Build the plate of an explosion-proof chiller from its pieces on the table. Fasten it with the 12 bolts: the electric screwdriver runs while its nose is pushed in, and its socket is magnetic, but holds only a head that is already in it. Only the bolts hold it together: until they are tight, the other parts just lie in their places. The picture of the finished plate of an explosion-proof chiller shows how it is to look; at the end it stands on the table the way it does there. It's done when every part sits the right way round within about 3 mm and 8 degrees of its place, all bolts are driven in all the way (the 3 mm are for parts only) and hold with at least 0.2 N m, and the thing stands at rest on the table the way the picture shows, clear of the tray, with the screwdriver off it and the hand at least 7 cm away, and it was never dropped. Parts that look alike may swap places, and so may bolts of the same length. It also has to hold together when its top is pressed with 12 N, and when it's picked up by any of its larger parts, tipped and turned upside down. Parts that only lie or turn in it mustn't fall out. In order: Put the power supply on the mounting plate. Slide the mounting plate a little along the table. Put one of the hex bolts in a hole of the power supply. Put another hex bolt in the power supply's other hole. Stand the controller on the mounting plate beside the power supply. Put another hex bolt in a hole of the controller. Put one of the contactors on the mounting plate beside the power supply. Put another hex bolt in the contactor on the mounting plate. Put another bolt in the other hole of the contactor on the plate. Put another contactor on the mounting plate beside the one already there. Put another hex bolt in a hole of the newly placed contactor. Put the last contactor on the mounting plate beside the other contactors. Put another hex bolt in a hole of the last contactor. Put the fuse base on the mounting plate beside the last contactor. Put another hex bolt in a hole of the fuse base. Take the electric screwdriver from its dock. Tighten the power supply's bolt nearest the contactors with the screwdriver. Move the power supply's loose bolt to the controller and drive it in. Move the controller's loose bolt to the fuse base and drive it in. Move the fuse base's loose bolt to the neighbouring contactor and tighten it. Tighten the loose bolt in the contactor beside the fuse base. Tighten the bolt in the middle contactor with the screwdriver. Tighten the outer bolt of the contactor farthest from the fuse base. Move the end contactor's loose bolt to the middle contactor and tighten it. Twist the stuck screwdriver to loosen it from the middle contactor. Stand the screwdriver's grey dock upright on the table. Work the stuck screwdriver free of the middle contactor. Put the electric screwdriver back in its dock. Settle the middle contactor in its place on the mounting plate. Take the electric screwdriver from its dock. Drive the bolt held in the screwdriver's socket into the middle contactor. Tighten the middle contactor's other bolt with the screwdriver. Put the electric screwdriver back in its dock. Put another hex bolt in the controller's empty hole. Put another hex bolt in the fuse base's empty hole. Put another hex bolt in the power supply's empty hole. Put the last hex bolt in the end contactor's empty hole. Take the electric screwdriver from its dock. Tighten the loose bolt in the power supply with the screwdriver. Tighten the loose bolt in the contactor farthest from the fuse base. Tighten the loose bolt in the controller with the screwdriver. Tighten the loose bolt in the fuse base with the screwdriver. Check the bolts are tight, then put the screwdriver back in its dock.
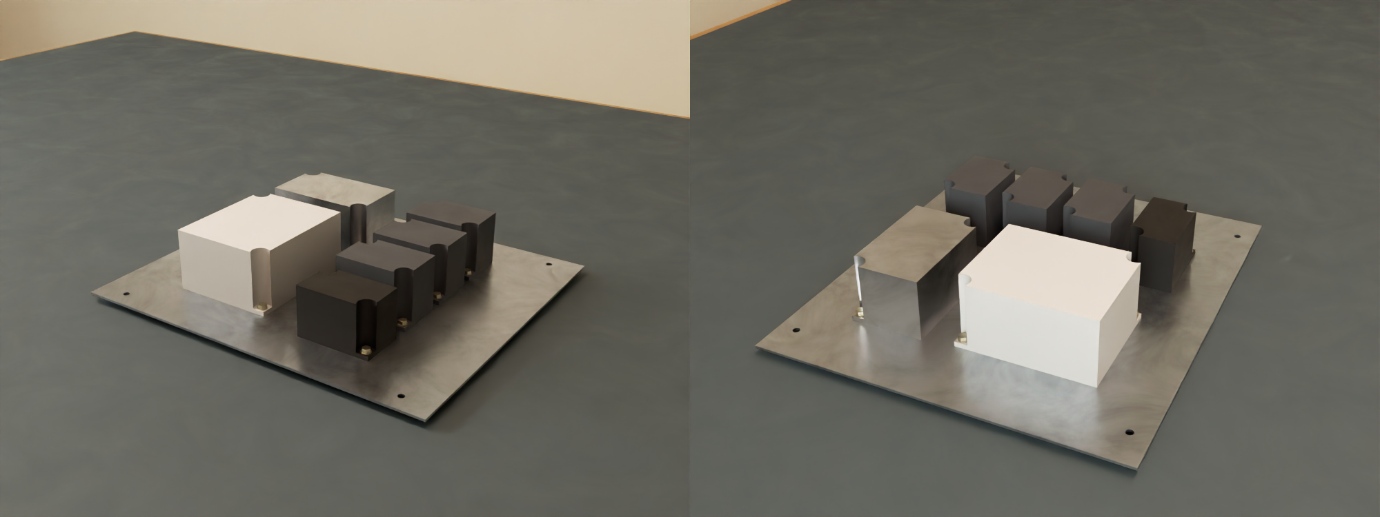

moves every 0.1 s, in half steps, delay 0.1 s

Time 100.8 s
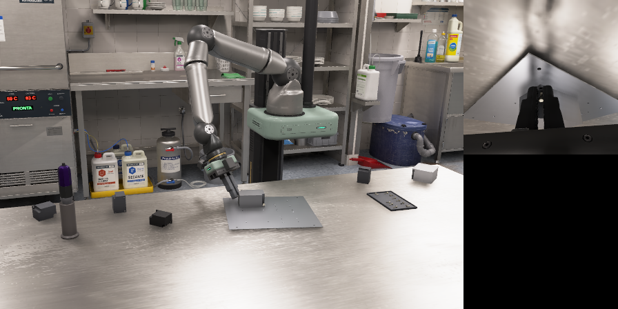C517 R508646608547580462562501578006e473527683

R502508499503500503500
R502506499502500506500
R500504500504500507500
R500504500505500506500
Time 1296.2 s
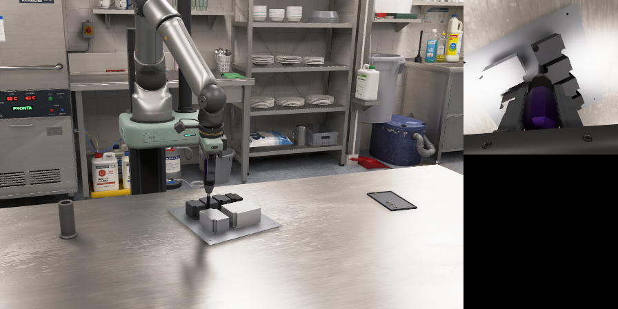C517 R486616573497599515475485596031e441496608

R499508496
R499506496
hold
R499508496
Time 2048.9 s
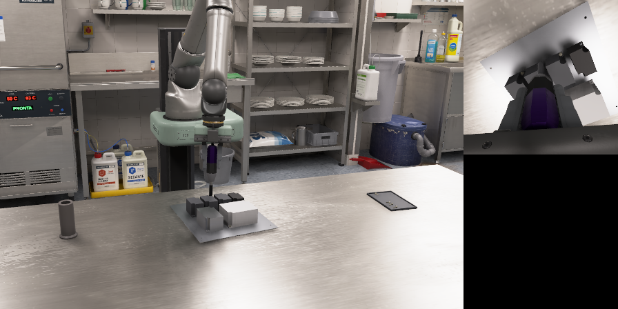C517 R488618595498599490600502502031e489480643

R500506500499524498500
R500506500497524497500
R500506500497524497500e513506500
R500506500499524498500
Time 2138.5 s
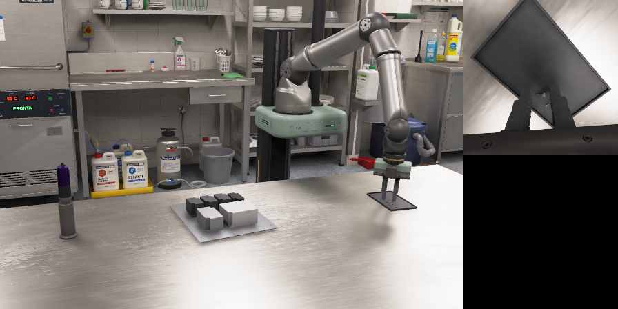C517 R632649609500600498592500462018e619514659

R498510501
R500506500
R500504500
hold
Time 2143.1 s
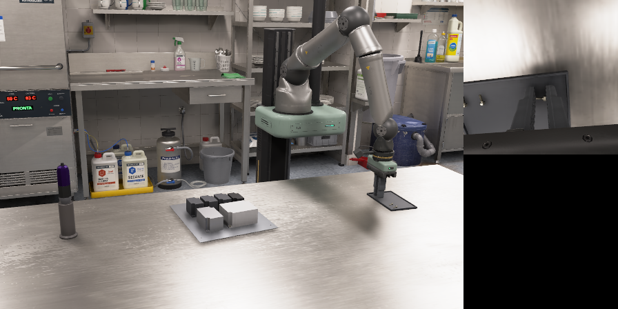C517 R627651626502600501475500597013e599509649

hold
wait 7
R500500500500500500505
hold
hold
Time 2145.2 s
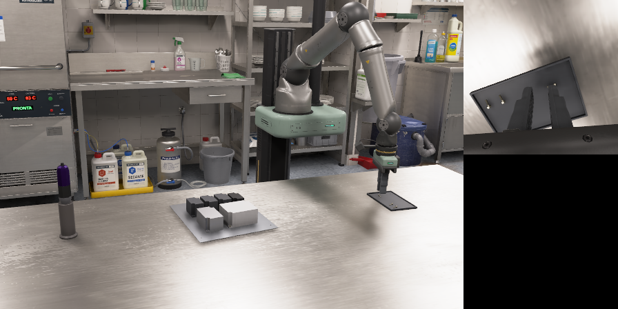C517 R629645621502600500504500600018e599506651

R510498465500564500500
R510498465500566500500
R508496467500566500500
R508498467500564500500
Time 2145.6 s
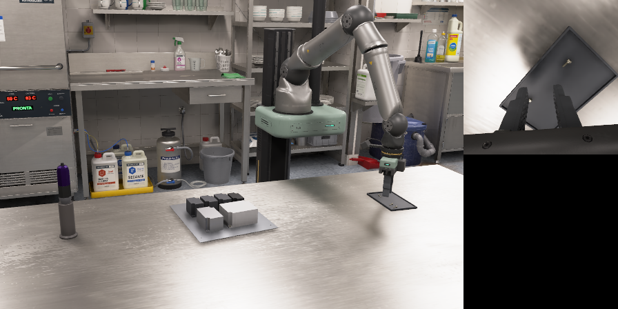C517 R632644613502600500552499585030e603509651

R508500467500564500500
R510500468500562500500
R509498474500556500500
R506498479500544500500e522512508
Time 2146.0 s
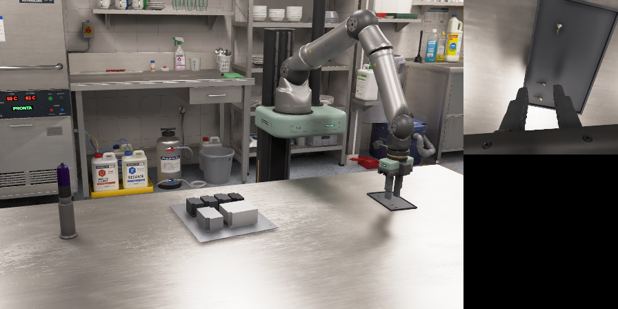C517 R634644604501600499587499550030e608512652

R504500483499530498500
R502500490497516500500
R500500497
R501500502500500500500
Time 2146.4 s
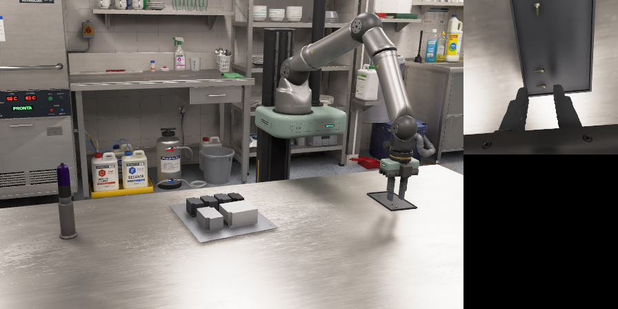C517 R635644600501600498596499526030e611514653

hold
hold
R500500500
hold
hold
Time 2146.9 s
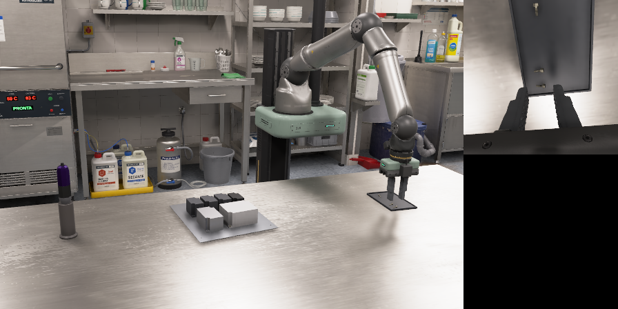C517 R635644600501600498596499526030e611514653

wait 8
R500502500500500500497
R500506500
R502512499500500500497
R500518497500498500500
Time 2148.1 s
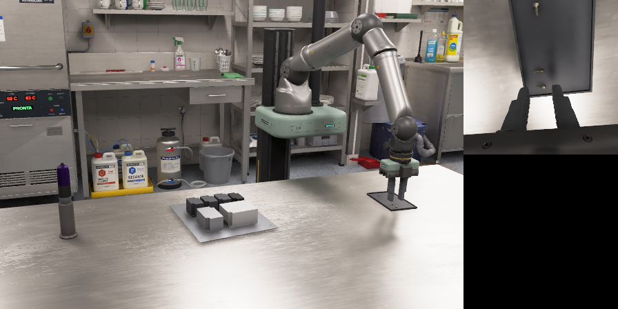C517 R635645600501600498596499526024e612515653

R500522497500498500497
R500520497
R502518499500500500497
R500514500
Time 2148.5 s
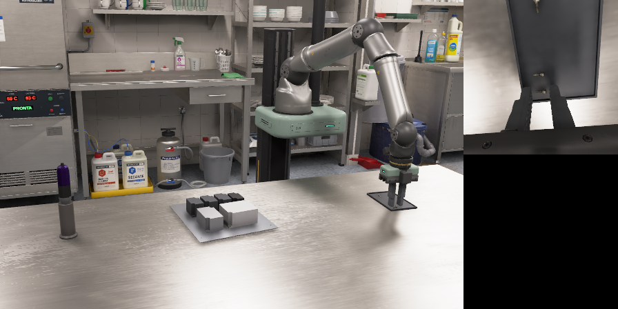C517 R635649600501600498596499527018e612518651

R500510500
hold
R500502500
hold
R500502500500498500497
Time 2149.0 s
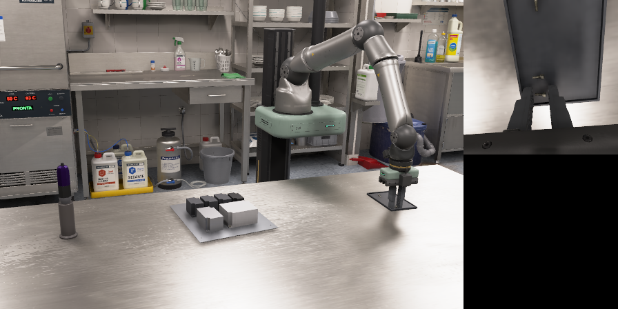C517 R635651600501600498596499527018e612520650

hold
R500502500500500500497
hold
R500502500500500500497
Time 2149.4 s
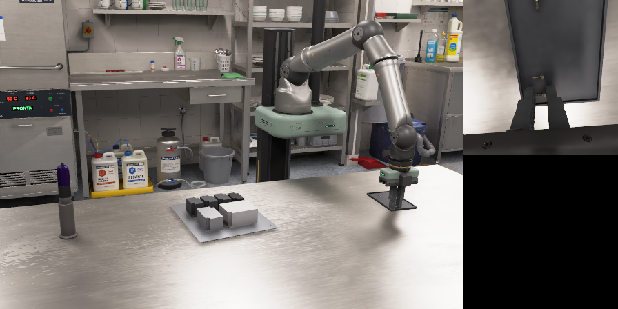C517 R635651600501600498596499528013e612520650

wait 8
R500498500
R500492500
R500486503500496500500
R500480506500488500500
R502482512500476500500
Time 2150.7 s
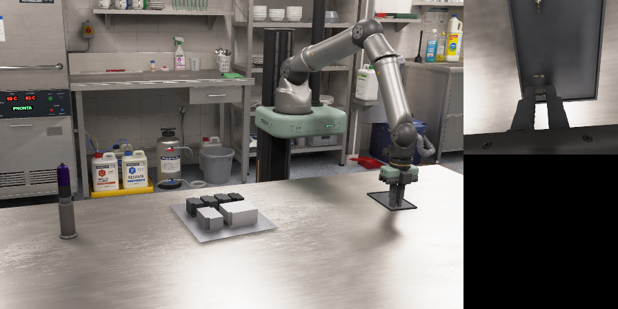C517 R635649600501600498595499530013e612519651

R504486517500462500500
R505492522500448500500
R506496526500438500500
R506500529500436500500
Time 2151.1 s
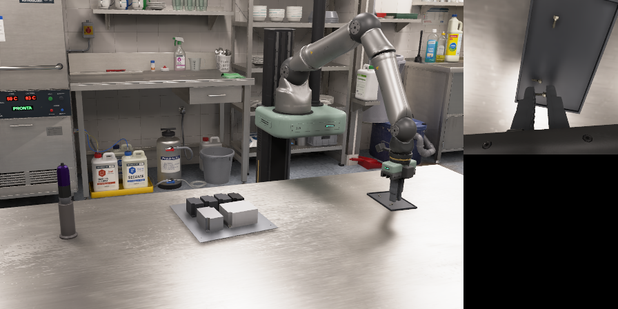C517 R636646605502600499580499560013e610514651

R506502532500436500500
R505500530501436502500
R505498527500434500500
R505500530500434500500
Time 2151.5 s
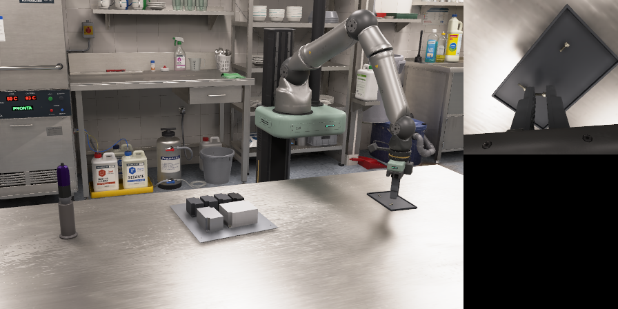C517 R637646613502600500541500591013e607512651

R505500530500436500500
R508502528500440500500
R505506525500446500500
R503512519500460500500
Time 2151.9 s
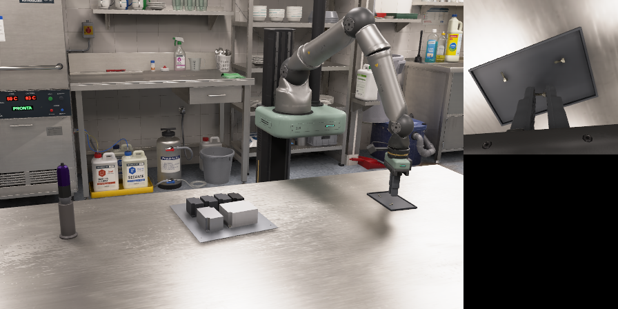C517 R637646620502600500493500600013e604510651

R502518512500474500500
R502518506500486500500
R501516502
R498512501
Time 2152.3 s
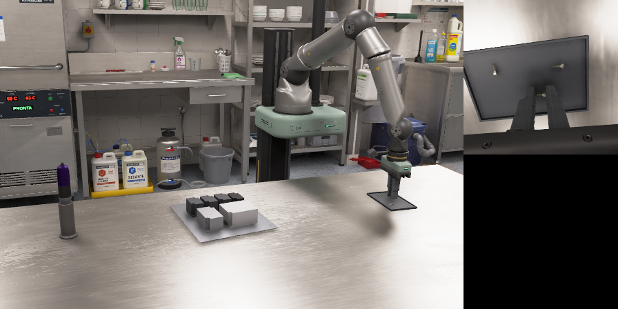C517 R637650622502600500475500597013e604512650

R498506501500500500500
hold
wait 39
R500502500500500500505
hold
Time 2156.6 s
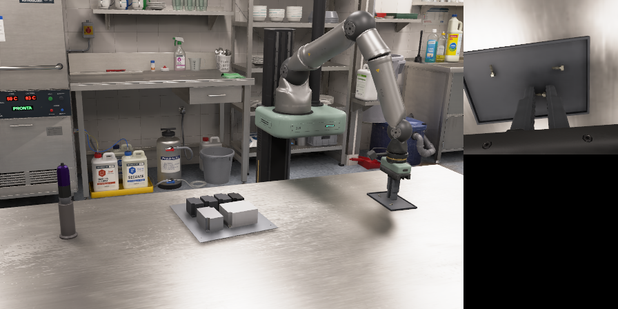C517 R637651622502600500475500597013e605513649

R500500500
R500496500
R500488503
R499478498498498507500
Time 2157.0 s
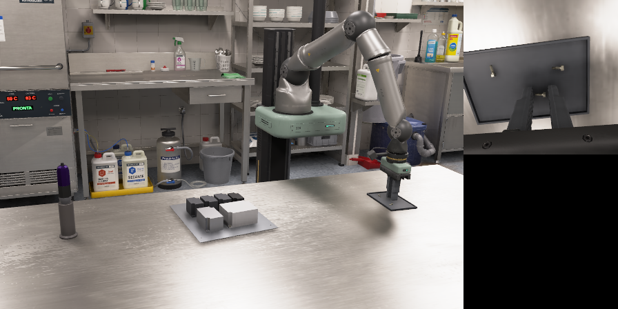C517 R637651622502600501475500597018e605513649

R496476493496498517500
R494482484493496532500
R491488477489494546504
R490494472485492557500
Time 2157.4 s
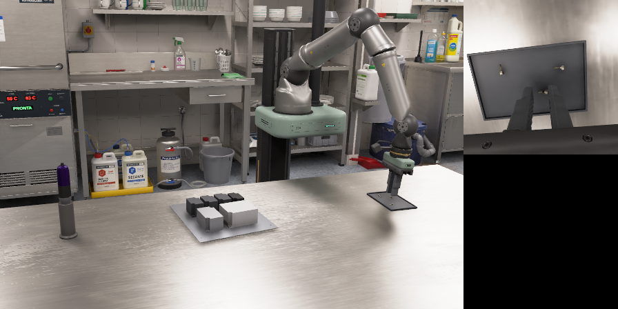C517 R636646621488599498474499596018e611511655

R485498470482490562500
R486498468479490565500
R490496467479490565500
R493494470479490559500
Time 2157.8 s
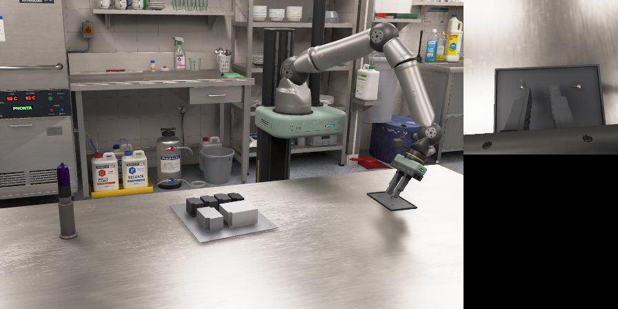C517 R633646614447583484468498595022e632525665

R492494472480492554500
R495494481484494540500
R498498488489496525500
R498498494493496514500
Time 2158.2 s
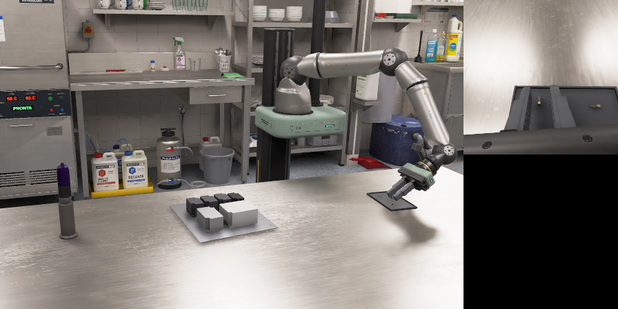C517 R631645608420552470463497593022e644546671

hold
hold
hold
hold
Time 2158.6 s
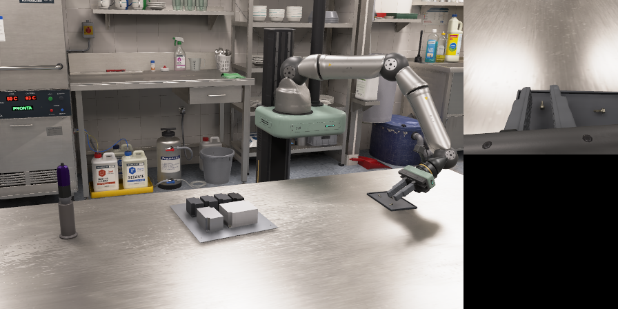C517 R631645608419548468462498592022e644548672

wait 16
R500500500500500500489
R502504499
R502508499
R500512500
